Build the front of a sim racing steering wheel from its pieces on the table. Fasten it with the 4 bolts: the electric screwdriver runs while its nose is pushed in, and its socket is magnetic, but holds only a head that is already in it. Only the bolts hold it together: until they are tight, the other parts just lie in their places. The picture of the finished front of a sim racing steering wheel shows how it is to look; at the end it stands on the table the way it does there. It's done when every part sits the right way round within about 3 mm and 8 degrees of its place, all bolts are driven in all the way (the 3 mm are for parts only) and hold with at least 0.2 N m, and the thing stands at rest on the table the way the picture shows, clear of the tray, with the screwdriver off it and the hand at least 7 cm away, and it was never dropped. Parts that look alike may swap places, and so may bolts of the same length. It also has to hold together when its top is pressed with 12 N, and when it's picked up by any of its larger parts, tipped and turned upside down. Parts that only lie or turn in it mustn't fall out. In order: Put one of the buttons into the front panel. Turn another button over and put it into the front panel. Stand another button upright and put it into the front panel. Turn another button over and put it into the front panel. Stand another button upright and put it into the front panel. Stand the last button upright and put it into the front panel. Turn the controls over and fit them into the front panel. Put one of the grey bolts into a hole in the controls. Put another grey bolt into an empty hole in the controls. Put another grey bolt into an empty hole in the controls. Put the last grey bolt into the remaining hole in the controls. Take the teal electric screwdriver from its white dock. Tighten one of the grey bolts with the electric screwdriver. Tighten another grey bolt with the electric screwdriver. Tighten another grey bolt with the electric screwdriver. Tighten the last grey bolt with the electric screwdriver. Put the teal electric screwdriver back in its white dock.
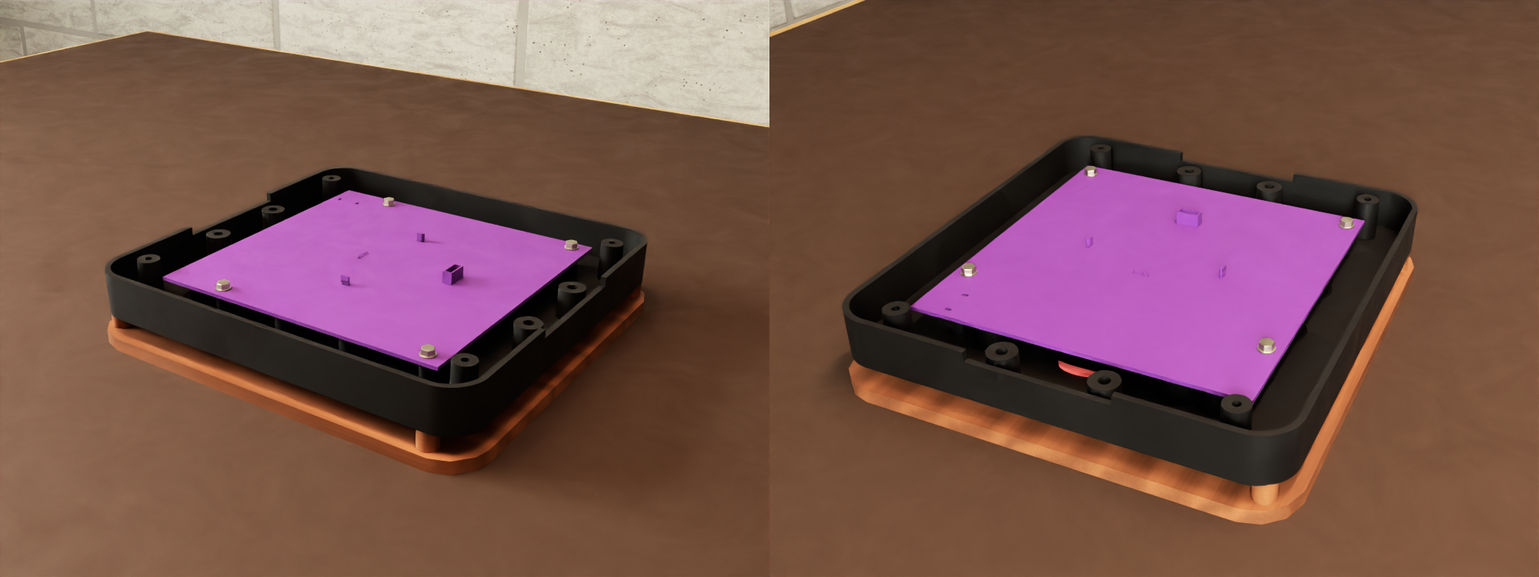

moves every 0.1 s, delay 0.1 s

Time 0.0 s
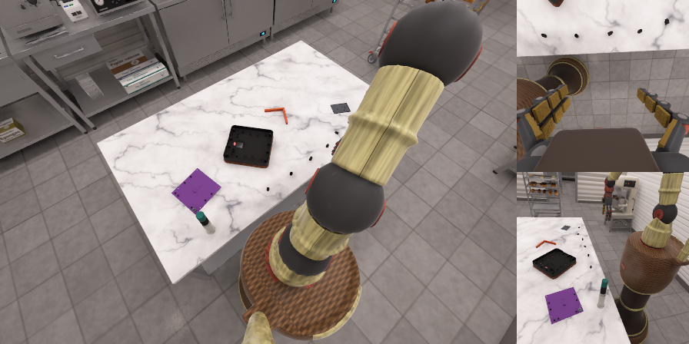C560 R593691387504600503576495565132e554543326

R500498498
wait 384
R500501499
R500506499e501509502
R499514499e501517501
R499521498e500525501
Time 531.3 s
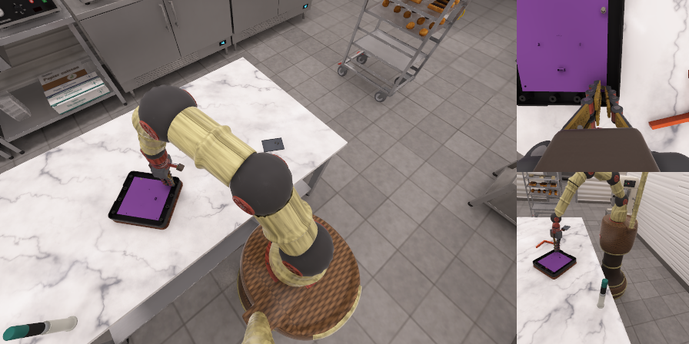C560 R397734370488599505508496600008e457579332

hold
hold
hold
hold
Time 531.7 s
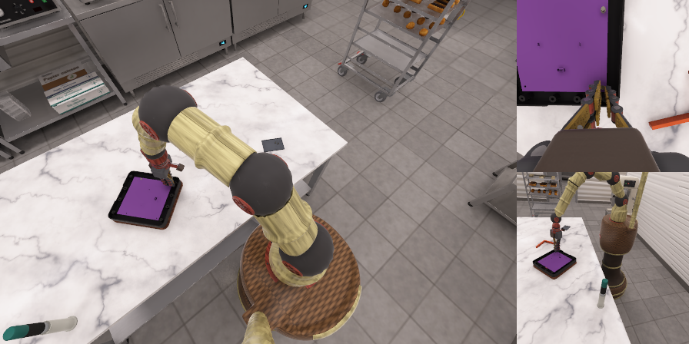C560 R397734370488599505508496600008e457579332

R501499500500500501507
hold
hold
hold
hold
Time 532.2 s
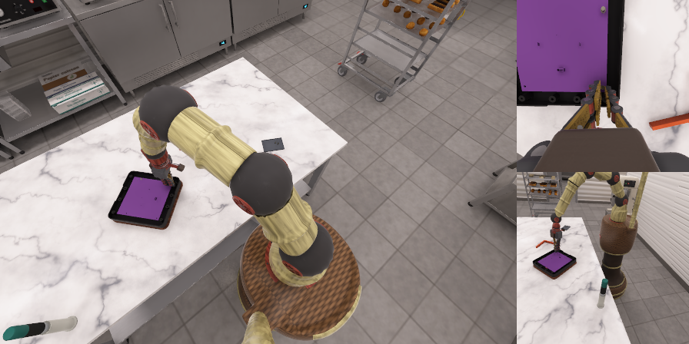C560 R397734370487599505508496600008e457579332

hold
hold
hold
hold
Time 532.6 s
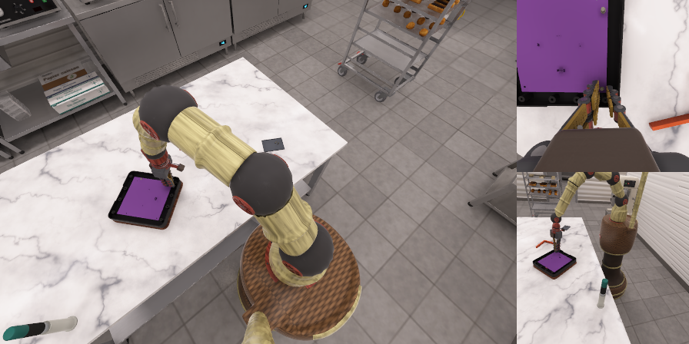C560 R397734370487599505508496600015e457579332

hold
hold
hold
hold
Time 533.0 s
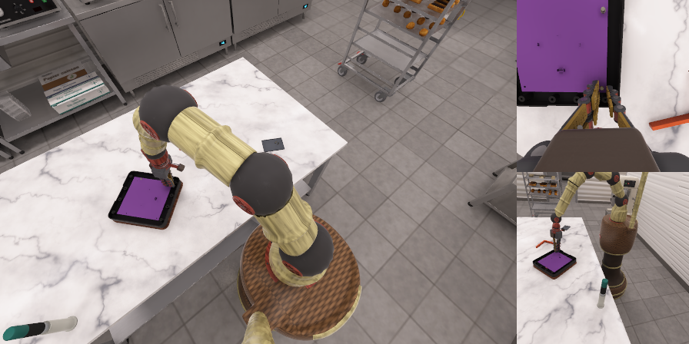C560 R397734370487599505508496600015e457579332

hold
hold
hold
hold
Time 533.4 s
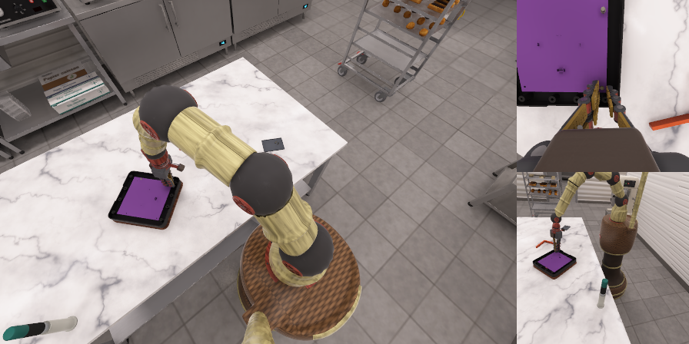C560 R397734370487599505508496600015e457579332

hold
hold
hold
hold
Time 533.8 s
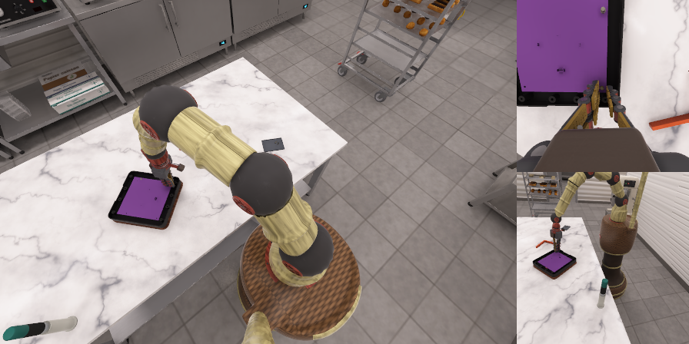C560 R397734370487599505508496600015e457579332

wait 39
R501497500
R502494501500501500500
R505489502500502500500
R513483506500505499500
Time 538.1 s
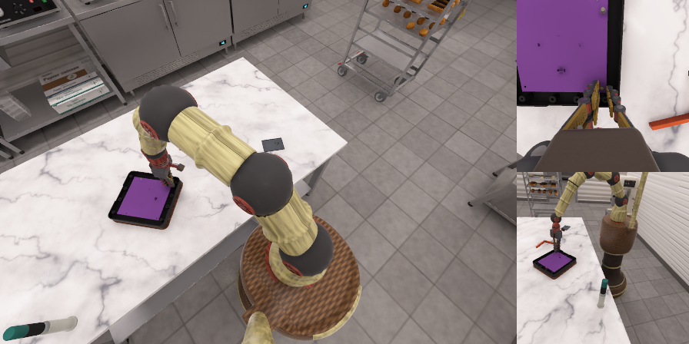C560 R397734370487599505508496600015e458579332

R522477510500509499500
R532477515499514499500
R539481518499517499500
R544487522499519498500
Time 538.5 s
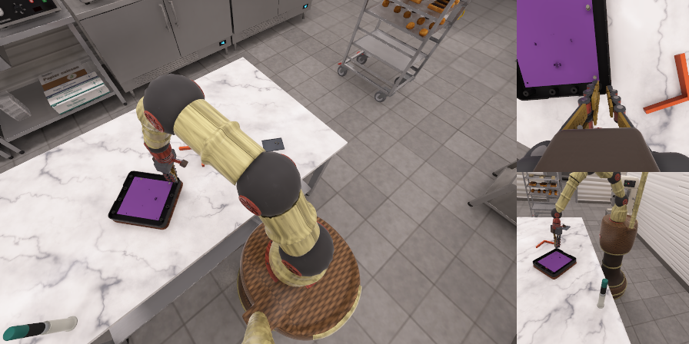C560 R405726374489599506520496598015e464572332

R544490524499520498500
R545492524499520498500
R547492523499520498500
R549493523499520498500
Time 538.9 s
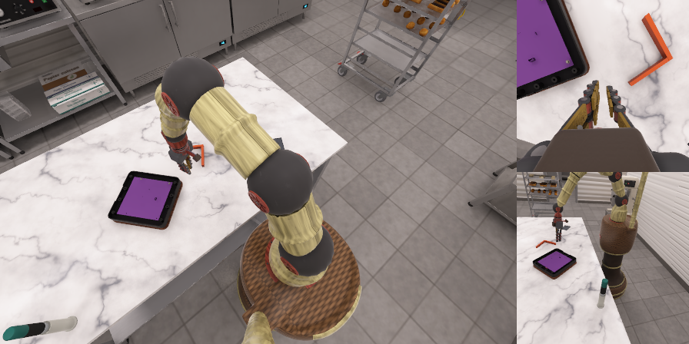C560 R422722383492599507545497589015e473567336

R549494525500520498500
R549496525500520498500
R548497524500520498500
R546498524500520498500
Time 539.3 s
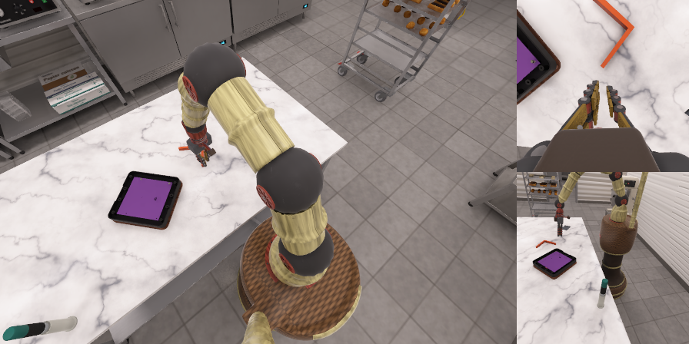C560 R440720392496600508568497573015e482564340

R546499523500520498500
R546499522501520498500
R546499521501520498500
R545500522501520498500
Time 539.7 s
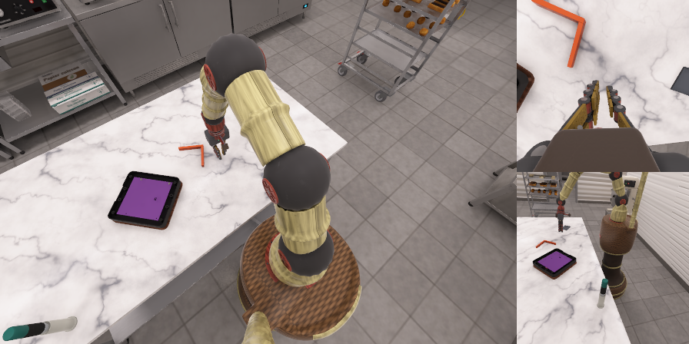C560 R458720401500600508585496552015e491563345

R545501524501520499500
R545502526501520499500
R546502526501520499500
R547501525502520498500
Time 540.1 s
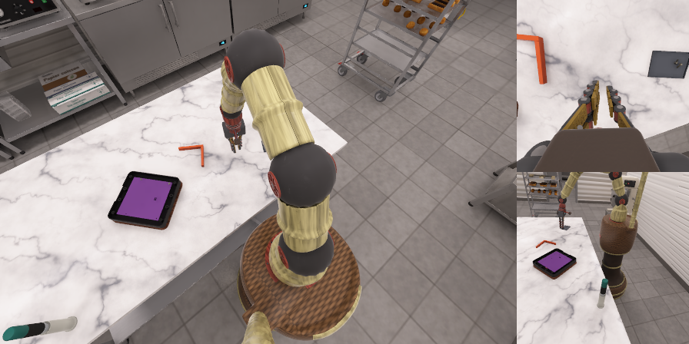C560 R475721411503600508596495526015e499564350

R548501524502520498500
R547503523502520499500
R546505524502519499500
R546507525502519499500
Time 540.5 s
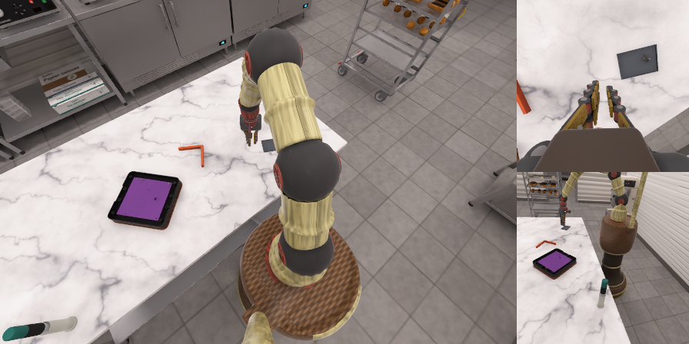C560 R494722421507599508600494498015e508567355

R546510525502520499500
R546512524503520499500
R544513523503520499500
R542516521503519499500
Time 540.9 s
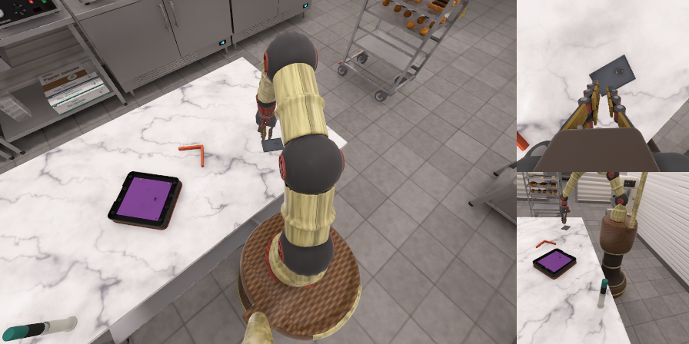C560 R510726430509599508596494474015e517573362

R539519519503518499500
R529519514503514499500
R518516509502510500500
R507512503
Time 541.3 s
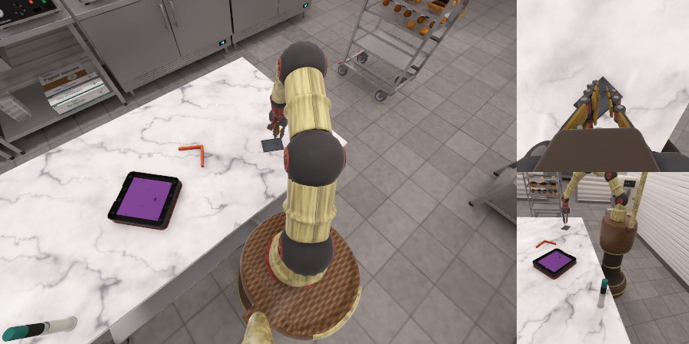C560 R527735439511599508585494448015e524581367

R502507500501502499500
R500502499
hold
R500499499
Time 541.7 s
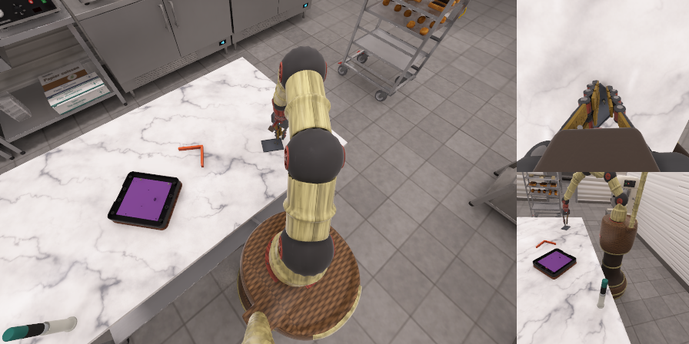C560 R529739440512599508583494444015e525584369

hold
hold
hold
hold
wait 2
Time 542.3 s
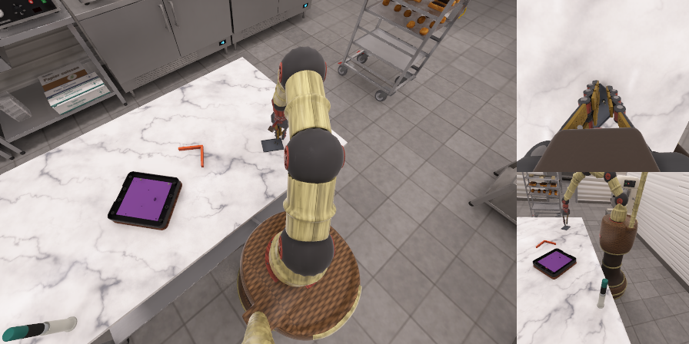C560 R529739441513599509583494444015e525585369

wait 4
R500500498
R500503497500502501500
R499505496500503501500
R499506496
R499504496501501500500
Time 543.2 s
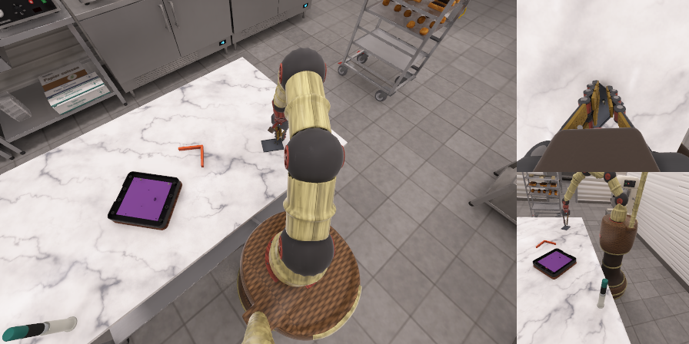C560 R529741440512599508582495443015e525586370

R499502495
R498499495
R497498495
R497498494
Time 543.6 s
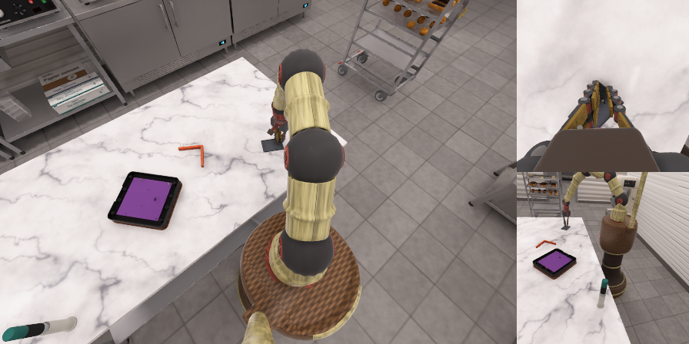C560 R528743439512599509581495442015e525586370

R496498493
R496499493
R496499493
R496499493
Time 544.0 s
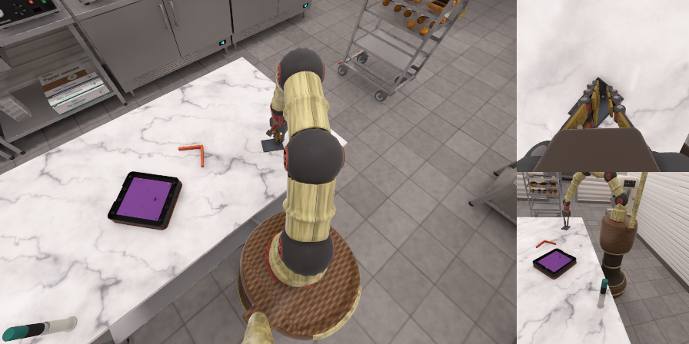C560 R527742437512599509581496442015e524585369

R496499493
R496499494
R496499494
R495499494
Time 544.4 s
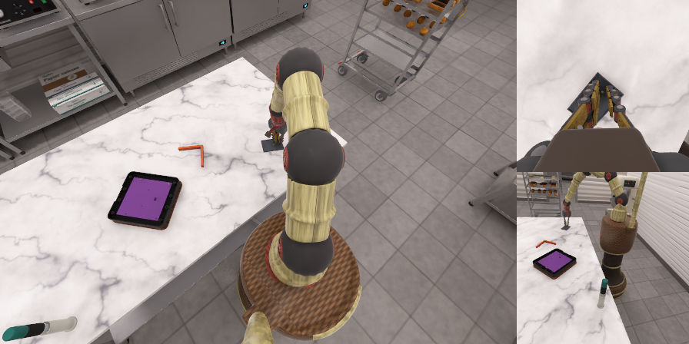C560 R525742435512599509581496442015e523584368

R496500493
R496500493
R497499493
R496499494
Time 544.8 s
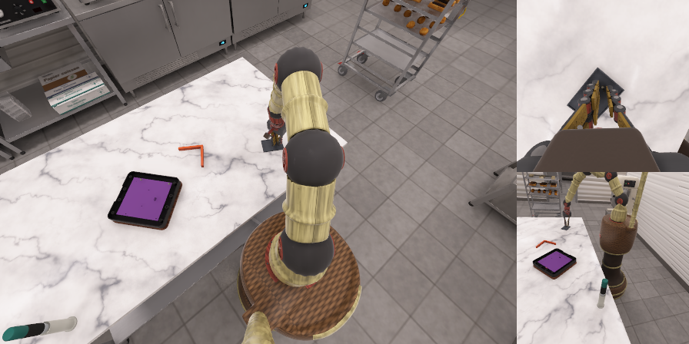C560 R524742433512599509581496442015e522584368

R496499494
R497499494
R498499495
R498498497
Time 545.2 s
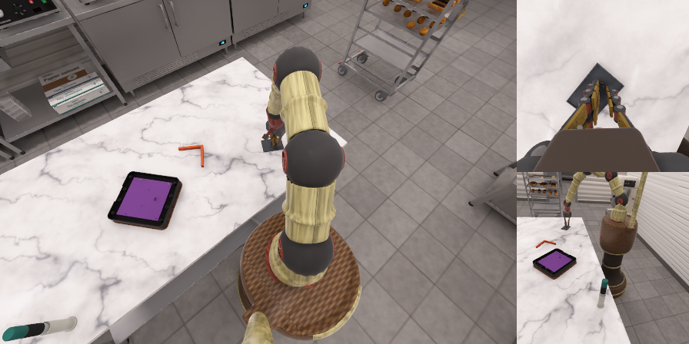C560 R522742431512599509581496442015e522583367

hold
R500495499
R502491501
R503487502
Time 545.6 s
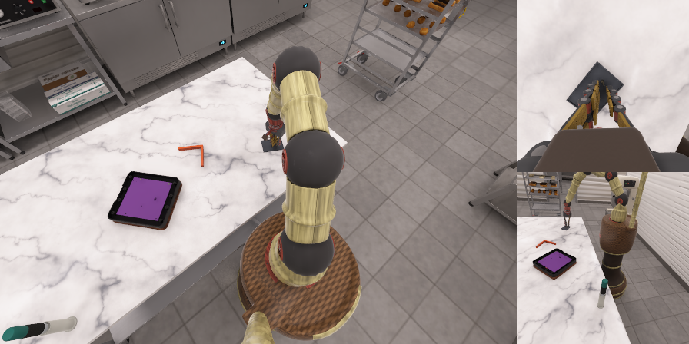C560 R522742431512599509581495442015e521582366

R503488502
R503491502
hold
hold
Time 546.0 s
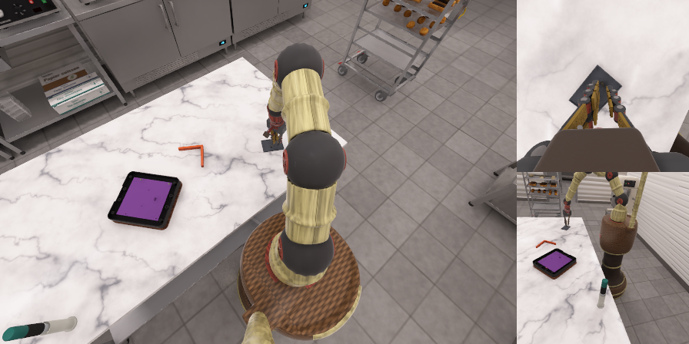C560 R523738432512599509581495442015e522580365

hold
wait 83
R500497498
R500496498498498501500
R500494499496496502500
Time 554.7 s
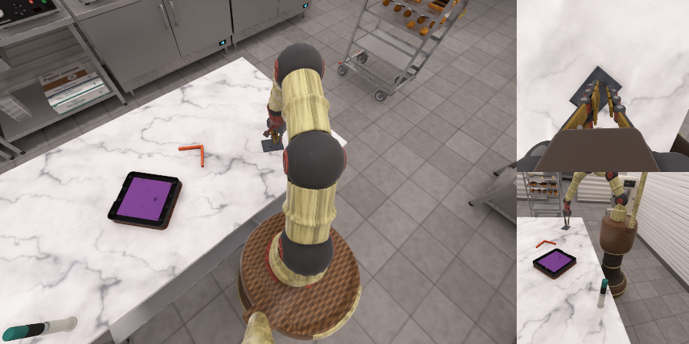C560 R523738432512599509581495442015e522580365

R502492501494493504500
R503492501492490506500
R503497502490488508500
R502503502489487509500
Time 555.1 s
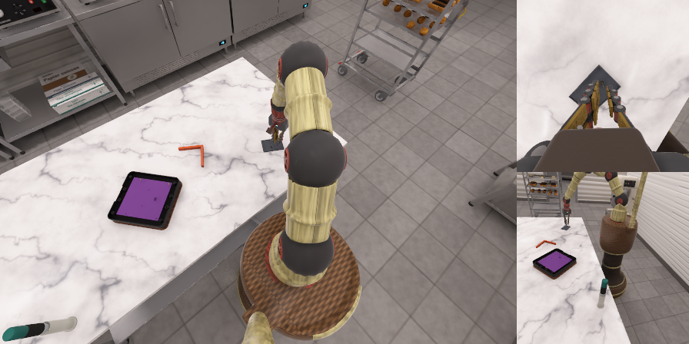C560 R524736432507600502586495450015e525580367

R501509501490488509500
R501511500493491508500
R500509499496494505500
R500505499498497502500
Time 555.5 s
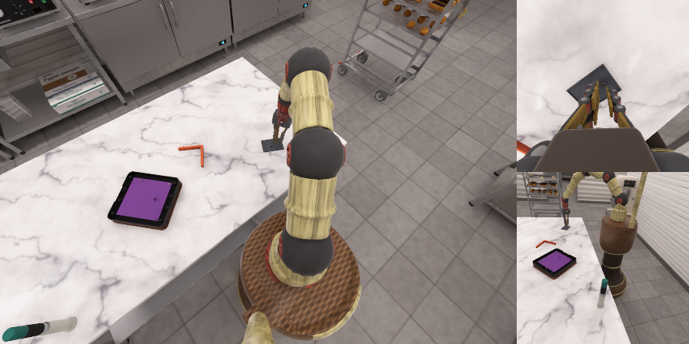C560 R524739432496599488594500465015e530587372

hold
hold
hold
hold
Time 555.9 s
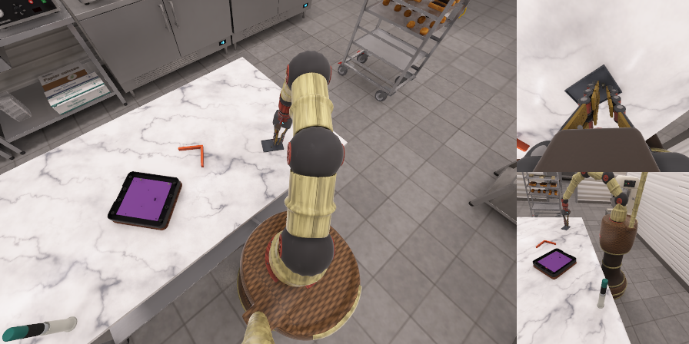C560 R524740433494599486595501467015e530590374

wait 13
R499499499
R499501499
R499503498
R499504498500500500492
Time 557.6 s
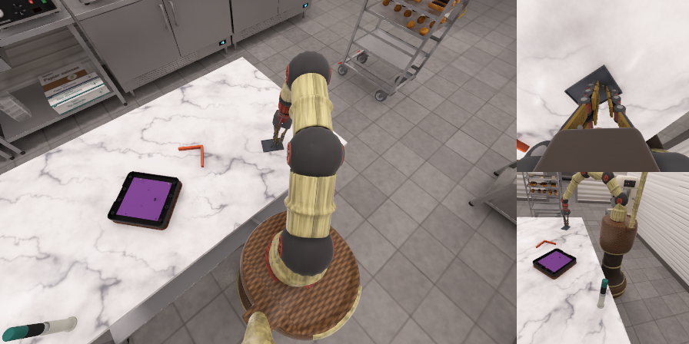C560 R524741433494599486595501467015e530590374

R500504498
R500502499
R501501499
hold
